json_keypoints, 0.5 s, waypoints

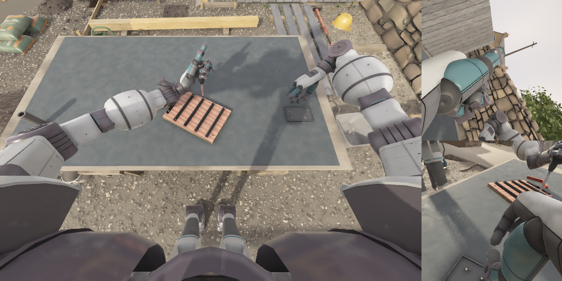R 598 -429 85, -36 9 -93, -17 97 16, 0, tips 24 44 133, 27 73 135, 8 55 93. L 637 -23 257, -25 -91 32, -97 24 -8, 0, tips 85 -117 98, 32 -46 83, 7 -42 72. Base. Head 0 68. Camera 129 0 725, 38 0 -93, 0 -100 0
{"right": {"points": [641.5, -439.8, 196.3, 599.7, -438.7, 83.3, 596.2, -419.3, 86.6], "thumb": [24.0, 43.6, 133.2], "index": [26.9, 73.0, 135.1], "middle": [8.3, 54.5, 93.1]}, "left": {"points": [667.6, 86.1, 218.8, 627.6, -21.0, 256.5, 647.0, -25.9, 258.0], "thumb": [85.1, -117.4, 97.8], "index": [31.6, -45.7, 82.8], "middle": [6.7, -42.0, 71.9]}, "base": [0.0, 0.0, 0.000], "head": [0.002, 1.185]}

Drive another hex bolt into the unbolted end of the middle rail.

{"right": {"points": [595.4, -486.8, 170.4, 578.7, -505.8, 52.7, 569.7, -488.0, 52.8], "thumb": [24.1, 43.6, 133.2], "index": [26.8, 73.0, 135.0], "middle": [8.3, 54.5, 93.3]}, "left": {"points": [667.8, 86.0, 206.3, 627.8, -21.5, 243.0, 647.2, -26.3, 244.5], "thumb": [83.4, -118.1, 98.2], "index": [31.4, -47.6, 78.7], "middle": [7.1, -45.7, 69.7]}, "base": [0.0, 0.2, 0.000]}
